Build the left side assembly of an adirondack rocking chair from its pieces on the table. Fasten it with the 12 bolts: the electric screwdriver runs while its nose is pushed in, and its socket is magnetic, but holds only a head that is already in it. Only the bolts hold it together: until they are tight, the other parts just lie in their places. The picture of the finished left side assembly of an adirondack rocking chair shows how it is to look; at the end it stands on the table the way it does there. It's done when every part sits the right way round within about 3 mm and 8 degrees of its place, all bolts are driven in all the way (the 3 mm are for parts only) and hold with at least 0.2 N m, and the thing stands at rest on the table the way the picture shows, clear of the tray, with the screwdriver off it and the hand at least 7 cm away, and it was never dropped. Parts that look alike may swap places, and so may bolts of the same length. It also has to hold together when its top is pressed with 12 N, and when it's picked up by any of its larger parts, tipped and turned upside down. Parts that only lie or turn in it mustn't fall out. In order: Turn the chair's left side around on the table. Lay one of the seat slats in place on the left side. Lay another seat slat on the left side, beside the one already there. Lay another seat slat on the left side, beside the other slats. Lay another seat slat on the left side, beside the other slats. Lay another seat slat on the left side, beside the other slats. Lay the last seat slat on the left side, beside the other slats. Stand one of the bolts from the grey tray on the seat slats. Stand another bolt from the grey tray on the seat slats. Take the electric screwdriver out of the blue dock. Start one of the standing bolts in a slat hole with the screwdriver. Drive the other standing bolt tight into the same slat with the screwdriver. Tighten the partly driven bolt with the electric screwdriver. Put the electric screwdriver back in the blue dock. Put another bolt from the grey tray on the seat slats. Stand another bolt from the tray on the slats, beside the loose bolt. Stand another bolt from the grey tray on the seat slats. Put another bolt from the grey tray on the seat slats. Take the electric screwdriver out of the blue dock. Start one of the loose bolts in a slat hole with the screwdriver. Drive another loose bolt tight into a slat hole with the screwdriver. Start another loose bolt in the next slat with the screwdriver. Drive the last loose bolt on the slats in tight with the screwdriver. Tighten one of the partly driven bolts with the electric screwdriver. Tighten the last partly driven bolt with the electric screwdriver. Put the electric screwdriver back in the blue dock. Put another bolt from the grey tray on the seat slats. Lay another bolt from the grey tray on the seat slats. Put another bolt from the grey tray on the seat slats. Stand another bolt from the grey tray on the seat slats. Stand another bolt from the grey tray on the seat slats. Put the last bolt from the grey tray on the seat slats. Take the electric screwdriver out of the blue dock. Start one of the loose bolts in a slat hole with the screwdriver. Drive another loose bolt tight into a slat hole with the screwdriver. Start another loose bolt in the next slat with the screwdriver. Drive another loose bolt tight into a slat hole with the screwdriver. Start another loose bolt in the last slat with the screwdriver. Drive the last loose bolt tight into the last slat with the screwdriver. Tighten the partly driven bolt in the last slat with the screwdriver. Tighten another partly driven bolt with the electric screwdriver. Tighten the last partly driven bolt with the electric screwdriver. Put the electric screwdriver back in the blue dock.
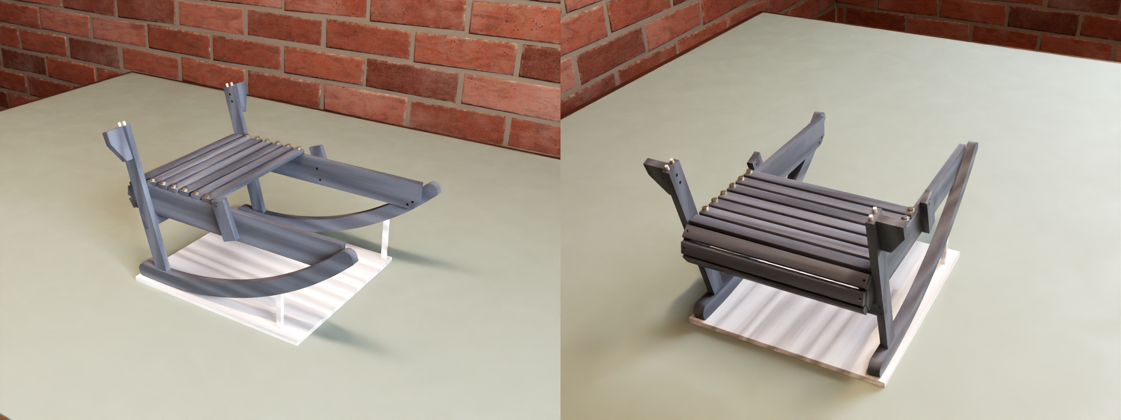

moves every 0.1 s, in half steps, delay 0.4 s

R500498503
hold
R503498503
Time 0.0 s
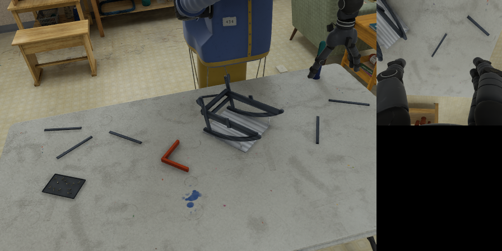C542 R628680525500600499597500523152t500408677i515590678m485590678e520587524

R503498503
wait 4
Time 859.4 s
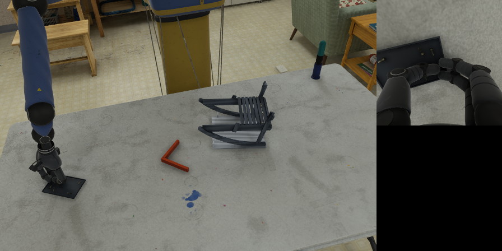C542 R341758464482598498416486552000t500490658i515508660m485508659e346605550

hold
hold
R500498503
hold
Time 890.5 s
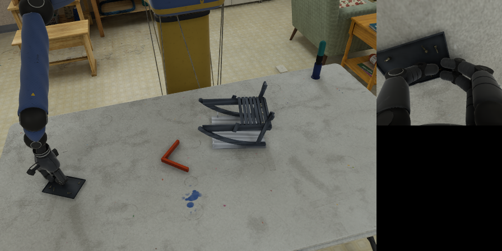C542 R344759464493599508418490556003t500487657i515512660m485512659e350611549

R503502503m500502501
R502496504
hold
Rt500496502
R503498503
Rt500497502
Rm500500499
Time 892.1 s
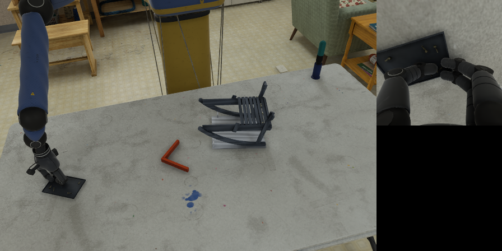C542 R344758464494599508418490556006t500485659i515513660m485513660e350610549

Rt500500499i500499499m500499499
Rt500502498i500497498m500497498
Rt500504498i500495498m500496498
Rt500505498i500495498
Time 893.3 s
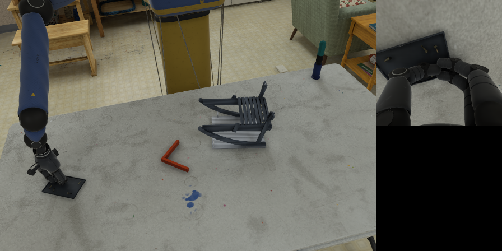C542 R344759464493599508418490556000t500493657i515505659m485505659e350611549

Ri500498498
hold
R500492503i500498499
R500488503
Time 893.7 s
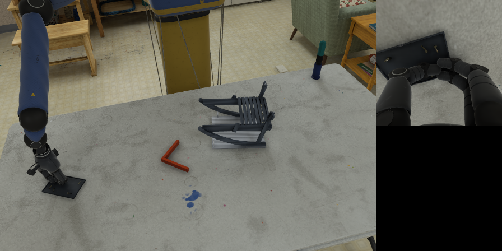C542 R344759464493599508418490556000t500493657i515505659m485505659e350611549

R502486504t500502499
R503486503i500498499m500499500
R503488503
hold
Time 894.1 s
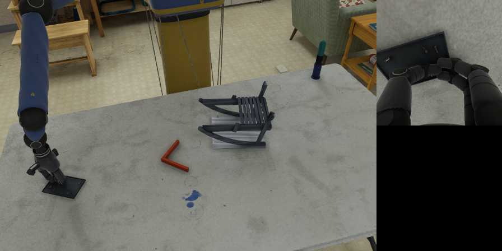C542 R344758464493599508418490556000t500494657i515505659m485505658e350610549

hold
hold
hold
hold
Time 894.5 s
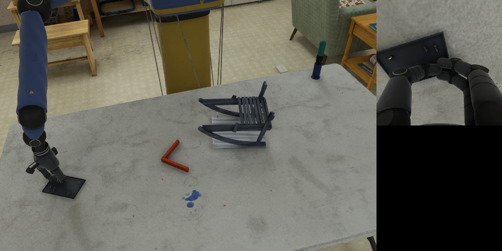C542 R344756464493599508418490556000t500493657i515505660m485504659e349609549

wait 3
R504494504
R513492504500498500500t500503498i500497498m500498499
R526486508500496500500
R541480514500492500500
R556474520499488499500
R571466523499486499500
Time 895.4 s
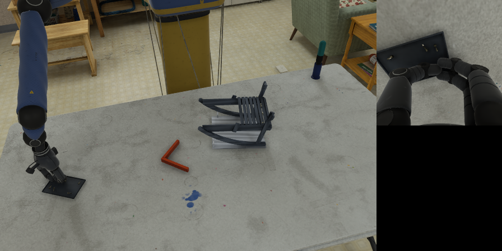C542 R345756464493599508418490556000t500493657i515505660m485504659e349609549

R583458526500484500500
R593456524500482500500
R593458524500482497500
R593460527500482497500
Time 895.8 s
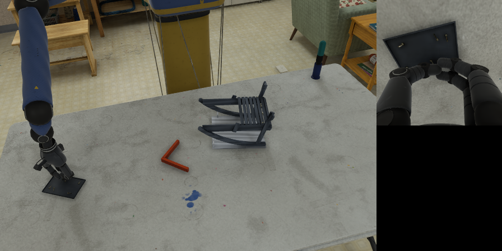C542 R353753466493600507414491551000t500494657i515505659m485504658e347605550

R591460529501480499500
R593458530501480499500e519478485
R594456531501482499500
R594458531500482497500
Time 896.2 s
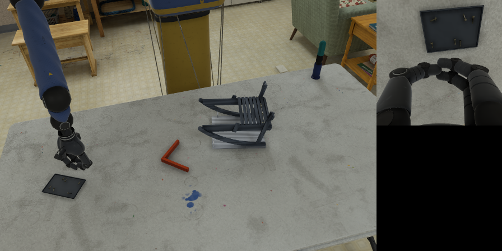C542 R372745470493600505409492539000t500494657i515505659m485504658e344599551

R596458530500480497500
R594456529501480499500
R591458529501482499500e533482476
R591466529501482499500
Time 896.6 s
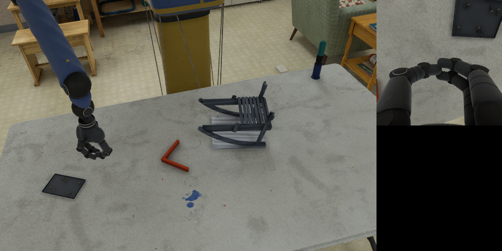C542 R393736476493600504404492526000t500494657i515505659m485504658e346593549

R594474531501482499500
R597478531500482497500
R600488531500480497500
R601494530501480499500e561502467
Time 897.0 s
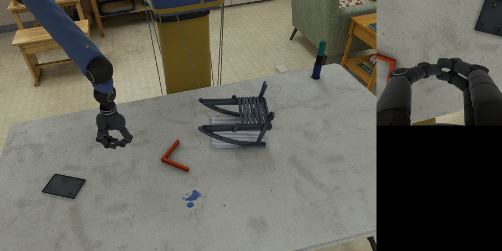C542 R413728482494600502401494511000t500494657i515505659m485504658e351589546

R605498528501482499500
R605498528500482497500
R603498531500482497500
R601496533500480497500
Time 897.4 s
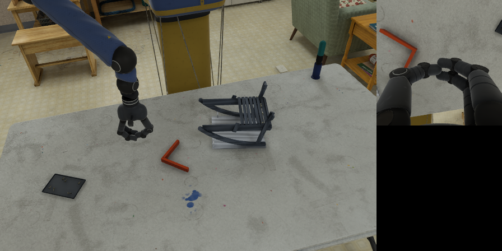C542 R434724488495600501400495497000t500494657i515505659m485504658e360588540

R603496531499480499500e577504474
R603498528499482499500
R604498527500482497500
R601502530501480499500
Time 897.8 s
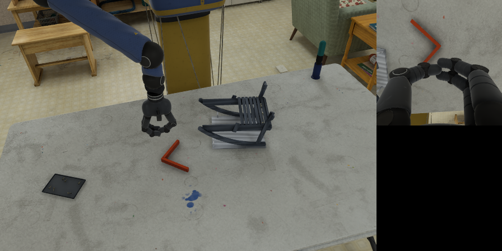C542 R454724492496600501401496485000t500494657i515505659m485504658e374588533

R603496528500480497500
R603496531500482497500e586504485
R601496533499482499500
R600494531499480499500
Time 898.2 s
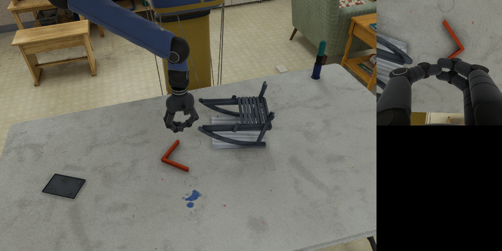C542 R480724499497600500405497469000t500494657i515505659m485504658e391589527

R597498531501480499500
R597494531500482497500
R599496533500482497500
R601496533500480497500
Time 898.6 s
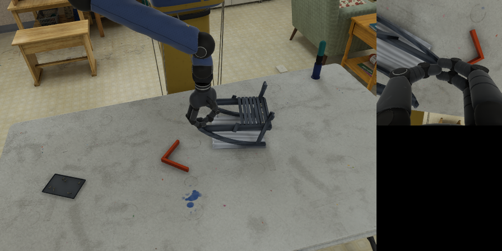C542 R502723504498600499411498455000t500494657i515505659m485504658e410589524

R603494531499480499500
R604496530499482499500
R601498530500482497500
R597498531500482497500
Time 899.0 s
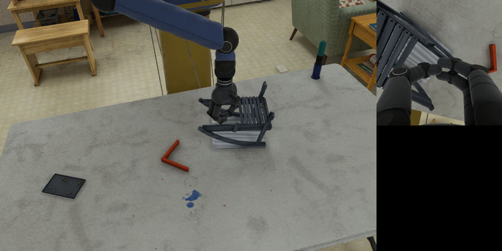C542 R523724510499600500418499443000t500494657i515505659m485504658e428591522

R587496527499484499500
R573496522499486499500
R556498517501488499500
R536498512
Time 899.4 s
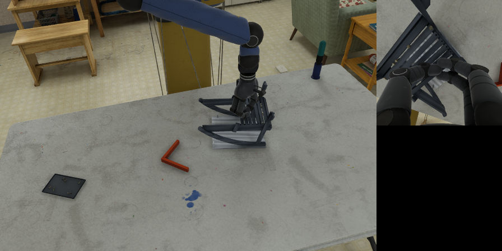C542 R546723516500600500427500431000t500494657i515505659m485504658e449592524

R520498508499496499500
R510498504
hold
hold
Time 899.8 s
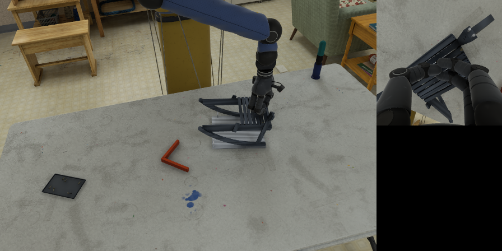C542 R562723520500600500435501424000t500494657i515505659m485504658e464593527

hold
hold
hold
hold
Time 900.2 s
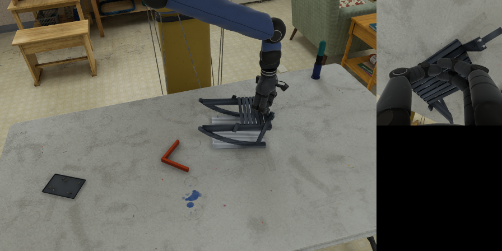C542 R565723521501600500437501423000t500494657i515505659m485504658e466593528

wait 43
R500502503
R500506503500500503500
R500508503
R500508503
R500508503500498500500
R500506503
R502502504
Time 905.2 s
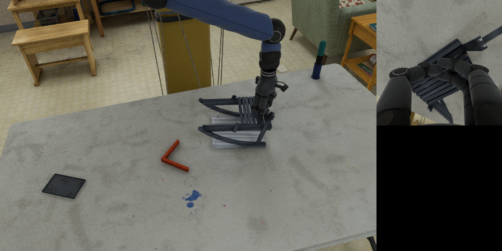C542 R565724521500600500437500423000t500494657i515505659m485504658e467593528

R502500504
hold
hold
hold
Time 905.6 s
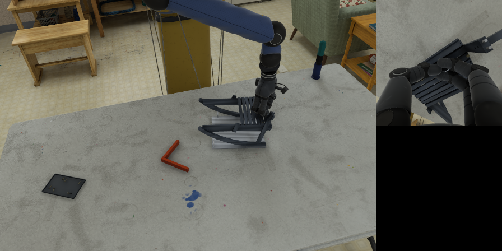C542 R564726521500600500437500422000t500494657i515505659m485504658e467595528

hold
hold
hold
hold
R500498503
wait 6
Rt500502499i500498499m500500499
Rt500501500i500499499m500501500
Rt500500501i500499500m500501501
Rm500501501
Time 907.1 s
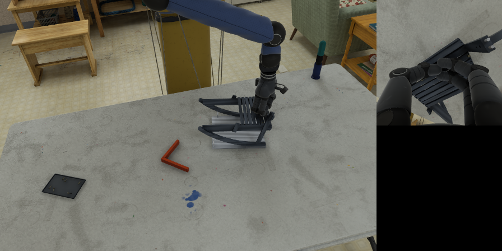C542 R564727521500600500437500422000t500494657i515505659m485504658e467595528

Ri500499500
Rt500497500i500502500m500504501
Rt500494501i500506500m500507501
Rt500493501i500507500m500508501
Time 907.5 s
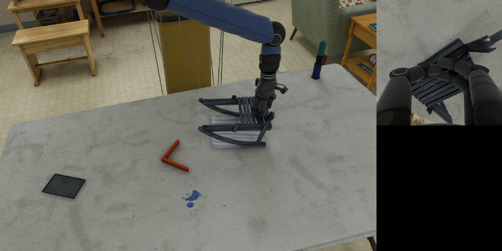C542 R564727521500600500437500422000t500493657i515506659m485504659e467595528

hold
Rt500497500
hold
hold
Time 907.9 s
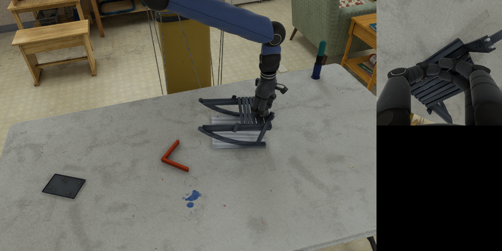C542 R564727521500600500437500422000t500489658i515509660m485509660e467595528

hold
hold
hold
R502496504
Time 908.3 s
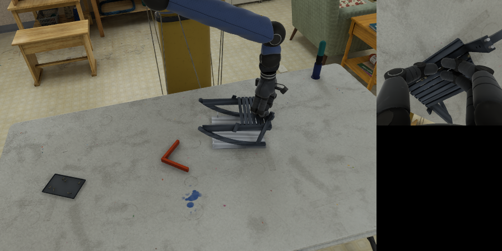C542 R564727521500600500437500422006t500485659i515513660m485513660e467595528

R502490504t500494500i500506500m500506500
R501484501t500492500i500508500m500508500
R501480501
R500476503i500504500
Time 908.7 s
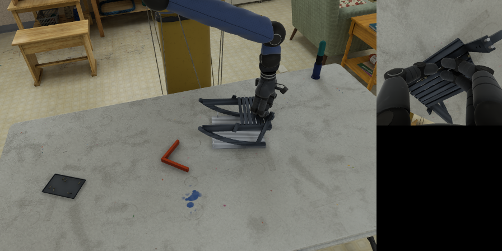C542 R564727521500600500437500422006t500485659i515513660m485513660e467595528

R500476503
R500480503
R500488503
hold
